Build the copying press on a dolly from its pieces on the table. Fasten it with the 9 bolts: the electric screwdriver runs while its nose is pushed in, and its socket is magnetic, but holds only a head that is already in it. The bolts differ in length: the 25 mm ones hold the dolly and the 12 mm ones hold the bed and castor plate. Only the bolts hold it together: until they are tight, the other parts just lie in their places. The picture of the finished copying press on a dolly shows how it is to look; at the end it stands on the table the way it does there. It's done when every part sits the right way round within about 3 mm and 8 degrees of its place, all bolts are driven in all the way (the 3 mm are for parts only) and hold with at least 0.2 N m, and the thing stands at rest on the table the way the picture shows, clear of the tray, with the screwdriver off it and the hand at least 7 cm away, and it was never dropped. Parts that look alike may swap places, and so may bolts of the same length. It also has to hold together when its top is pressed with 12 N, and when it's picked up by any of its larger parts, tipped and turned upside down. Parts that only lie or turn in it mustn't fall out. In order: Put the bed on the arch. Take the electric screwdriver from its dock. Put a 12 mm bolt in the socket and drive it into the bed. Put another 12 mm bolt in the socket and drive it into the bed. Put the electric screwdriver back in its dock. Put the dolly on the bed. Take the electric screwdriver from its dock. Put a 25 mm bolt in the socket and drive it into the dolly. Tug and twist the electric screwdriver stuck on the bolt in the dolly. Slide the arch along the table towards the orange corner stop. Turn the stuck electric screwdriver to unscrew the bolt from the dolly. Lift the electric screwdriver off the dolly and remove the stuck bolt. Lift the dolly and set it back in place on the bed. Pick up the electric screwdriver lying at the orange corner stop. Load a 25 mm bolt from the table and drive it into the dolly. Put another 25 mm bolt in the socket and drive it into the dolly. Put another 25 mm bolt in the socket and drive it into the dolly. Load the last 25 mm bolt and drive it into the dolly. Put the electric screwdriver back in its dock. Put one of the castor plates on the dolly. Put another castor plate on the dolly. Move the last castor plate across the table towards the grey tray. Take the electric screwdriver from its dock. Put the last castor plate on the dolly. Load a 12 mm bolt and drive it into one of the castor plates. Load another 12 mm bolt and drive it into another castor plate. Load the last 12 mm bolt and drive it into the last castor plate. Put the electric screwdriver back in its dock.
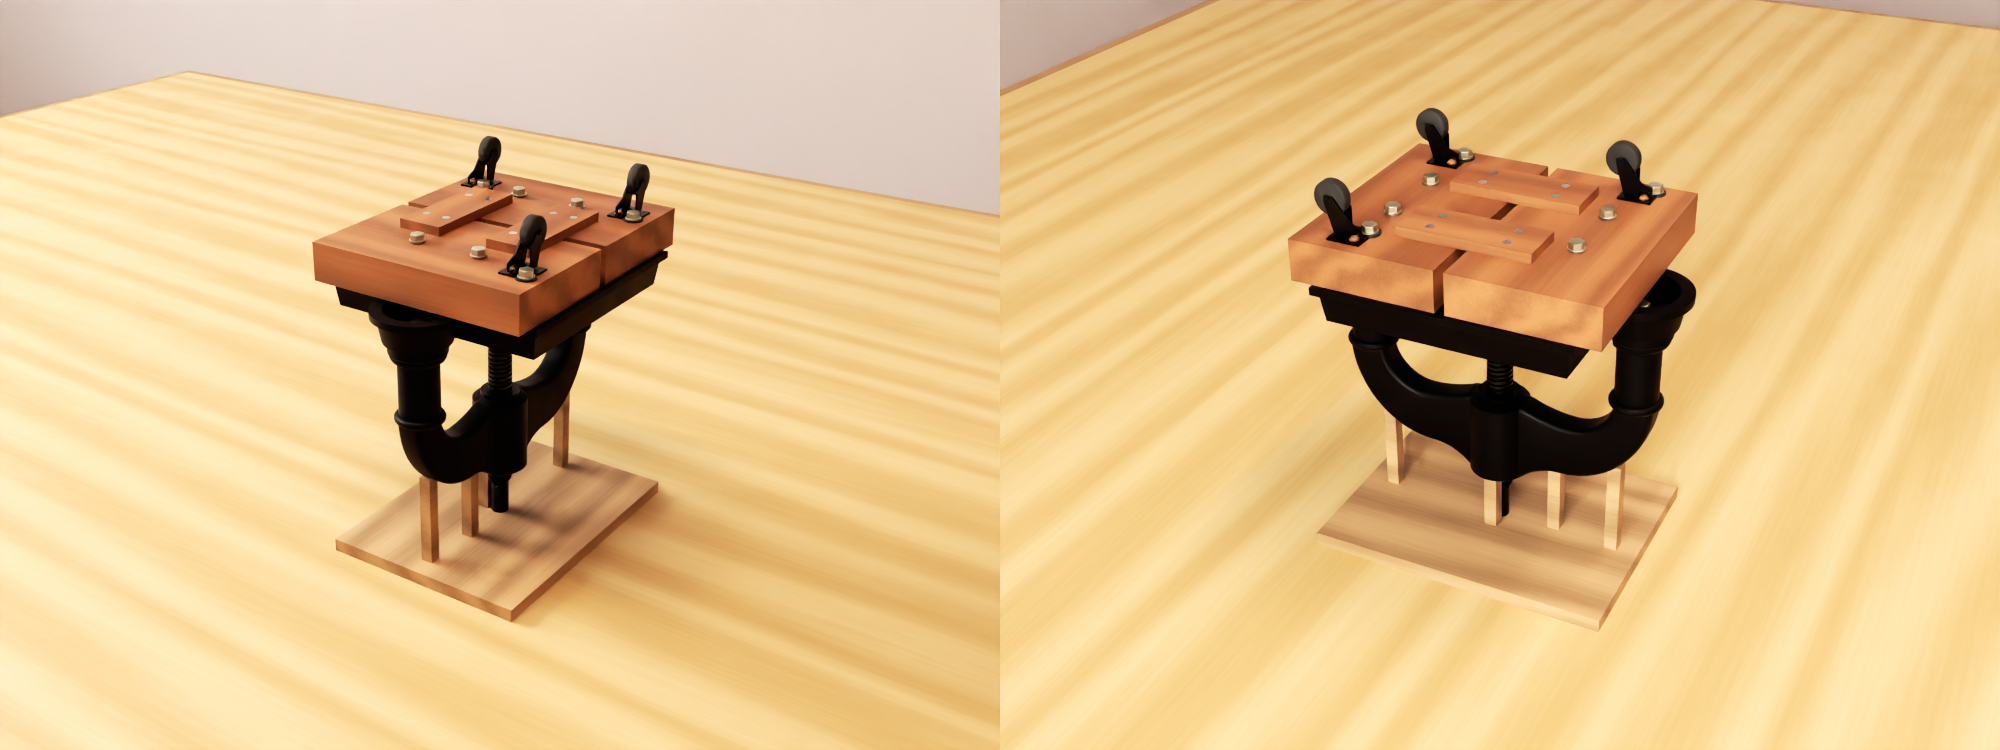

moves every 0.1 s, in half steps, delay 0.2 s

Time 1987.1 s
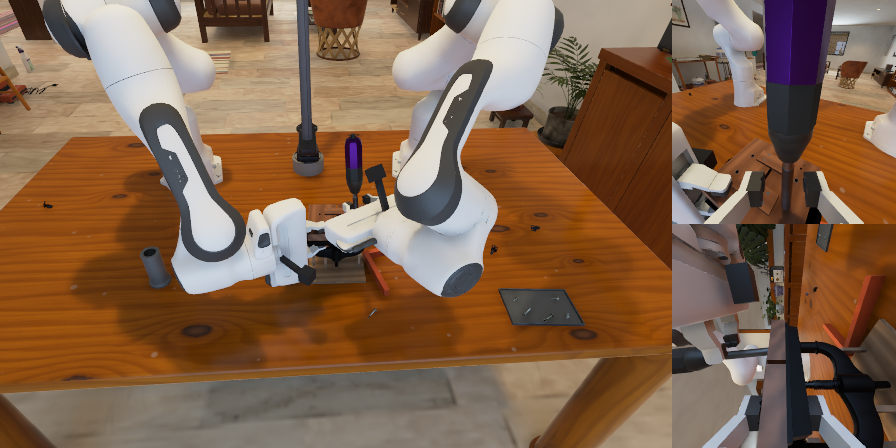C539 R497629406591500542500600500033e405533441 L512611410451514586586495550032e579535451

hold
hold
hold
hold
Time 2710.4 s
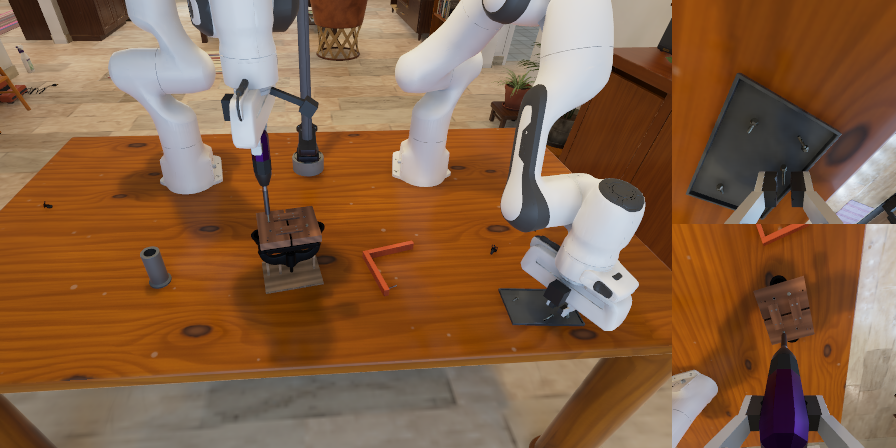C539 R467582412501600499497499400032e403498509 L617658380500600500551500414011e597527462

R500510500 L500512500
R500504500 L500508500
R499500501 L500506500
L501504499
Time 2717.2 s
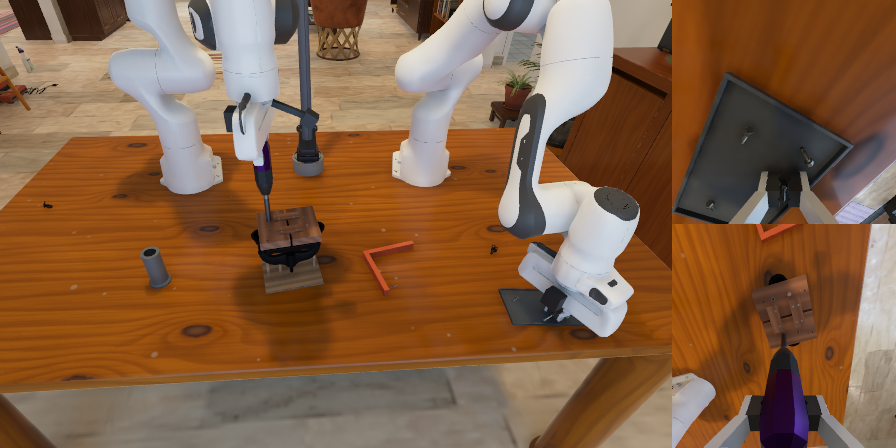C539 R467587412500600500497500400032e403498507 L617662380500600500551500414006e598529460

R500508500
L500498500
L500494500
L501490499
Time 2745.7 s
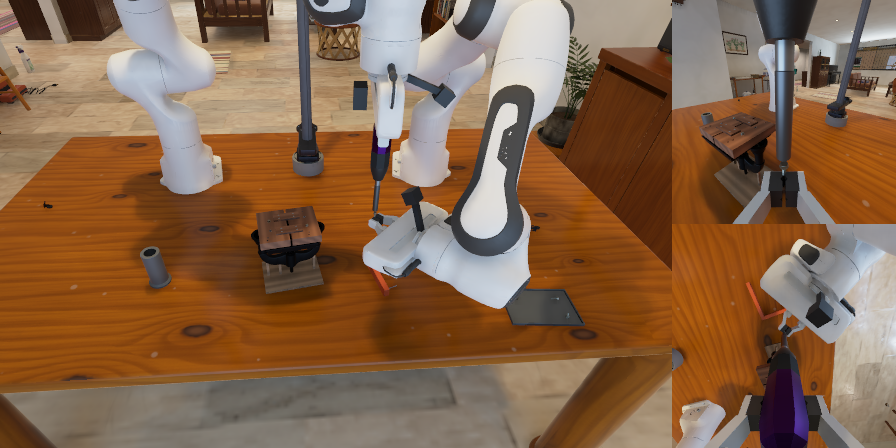C539 R521574405501600499497499400032e419513468 L521618405425500566566500575002e583536451

R500510500
R500512500
R500512500 L499496501501500501509
R500512500
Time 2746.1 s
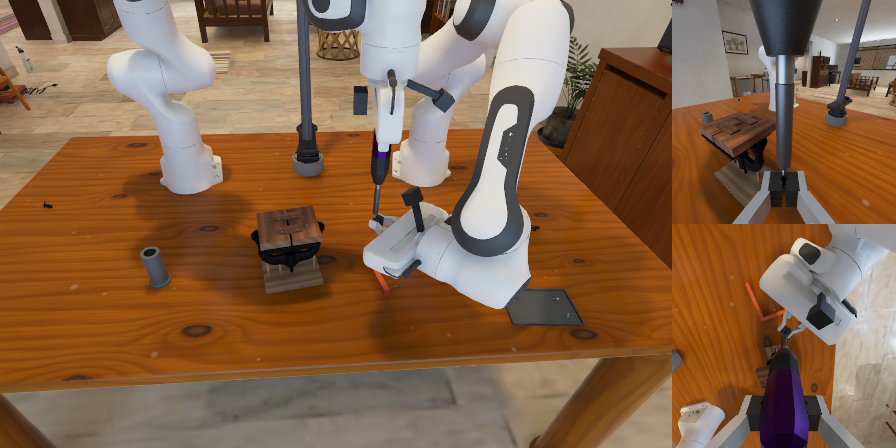C539 R522576405501600499497499400032e419513467 L521618405425500566566500575003e583536451

R500510500
R500510500
hold
R499506499 L499496499
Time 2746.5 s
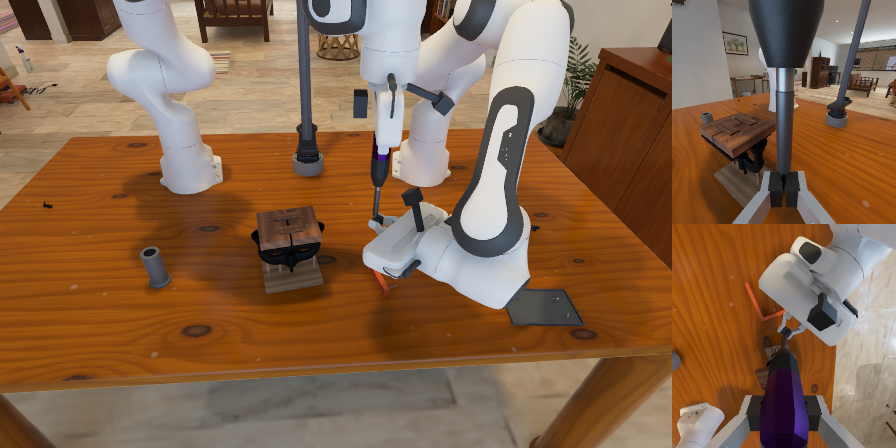C539 R522577405501600499497499400032e419513467 L521618405425500566566500575003e584536451

R499500499
R500496500
hold
hold
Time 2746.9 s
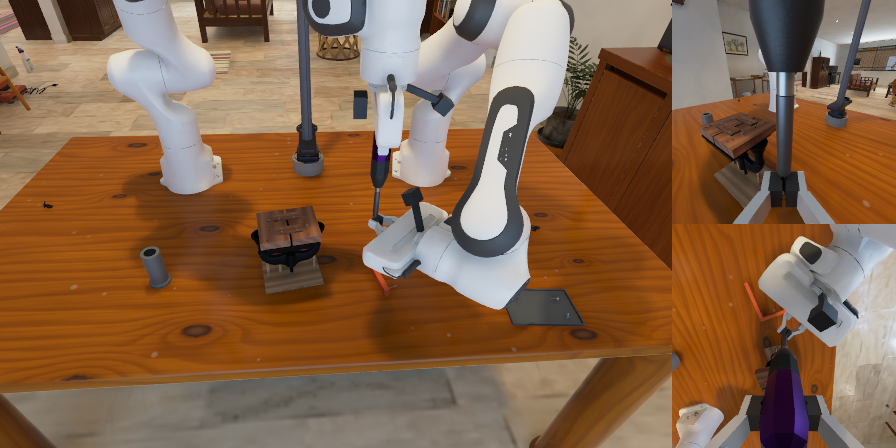C539 R522577405501600499497499400032e419513467 L521618405425500566566500575002e583536451

hold
hold
hold
hold
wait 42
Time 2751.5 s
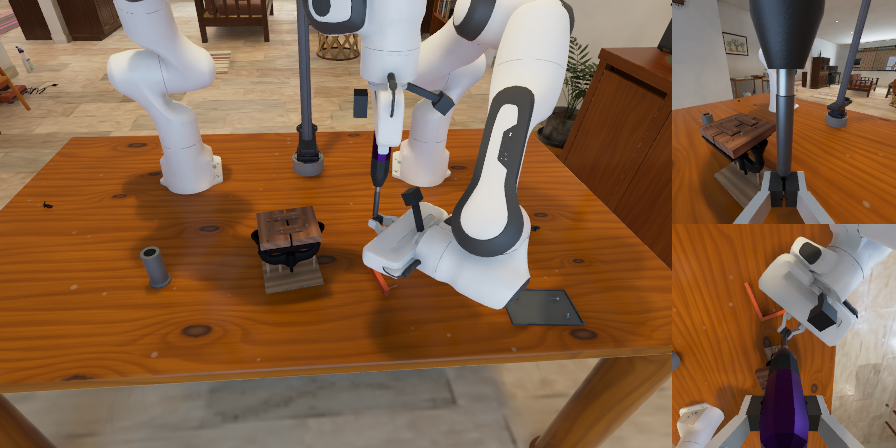C539 R522577405500600499497499400032e419513467 L521618405425500566566500575002e584536451

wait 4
L500500500500500500514
R500500500 L500500500500500500513
R500498500
hold
hold
hold
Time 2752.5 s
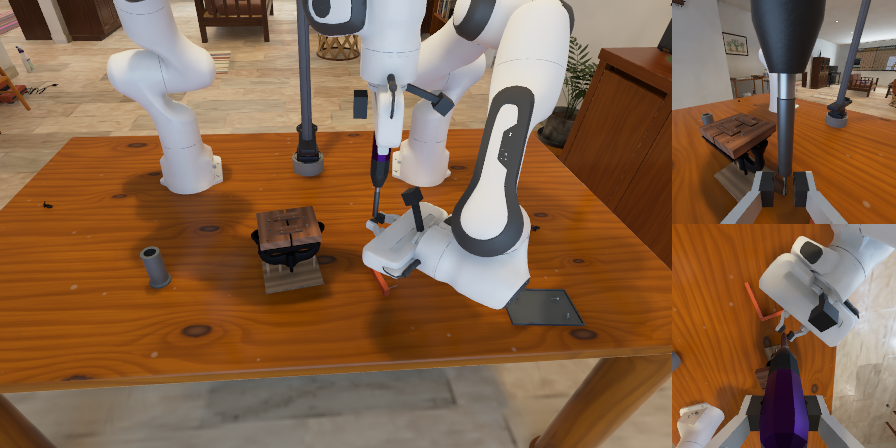C539 R522577405501600499497499400032e419513467 L521618405425500566566500575015e584536451

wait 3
R500496500 L503500497
R500492500 L506502494
R496486501 L513504490497500500500
R487478504 L515506487494500500500
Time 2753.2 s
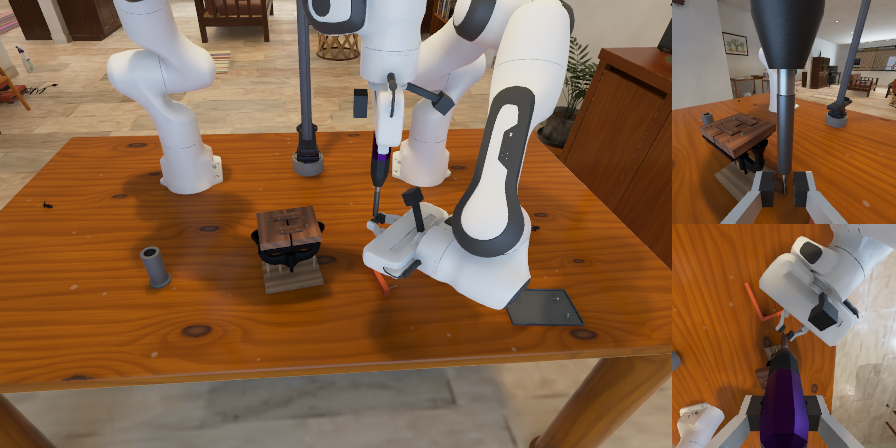C539 R522576405501600499497499400032e419513467 L521618404425500566566500575015e584536451

R473470507 L520506483489500500500
R459464510 L524510481483500500500
R444466517 L525512483475502500500
R432474523 L520512486469502500500
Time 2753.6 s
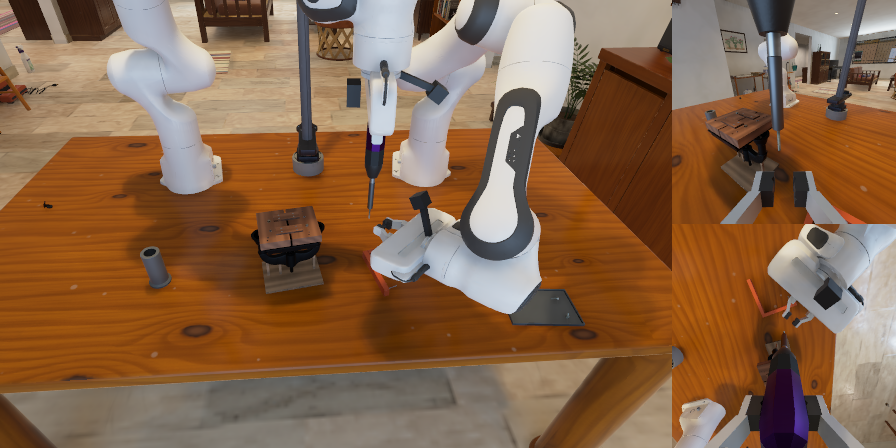C539 R518572406501600499497499400032e417511470 L525619401425504566566505575015e584537450

R421486526 L517512489466504500500
R415500529 L520516491465506499500
R420512527 L520518494465506499500
R425522524 L517514494463506500500
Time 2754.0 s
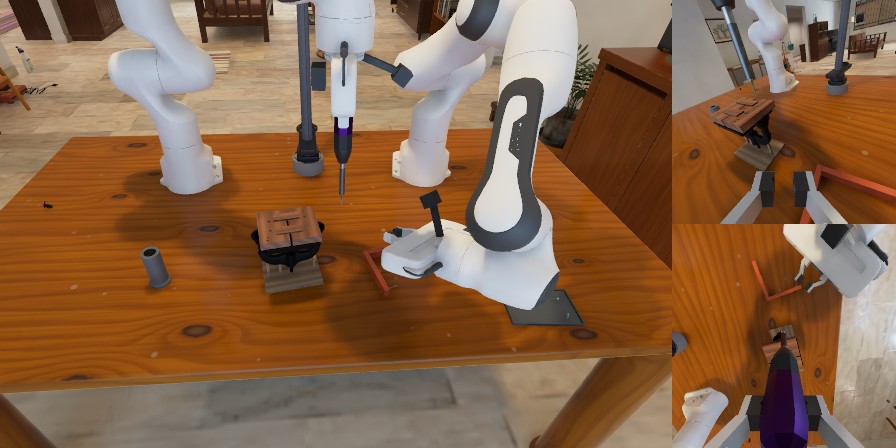C539 R500568412501600499497499400032e408501489 L530623398427521565568525569015e585535452

R438528517 L516518496465508499500
R455530514 L516516496463510497500
R472528509 L516520498465512496500
R486524506 L516518498466512497500
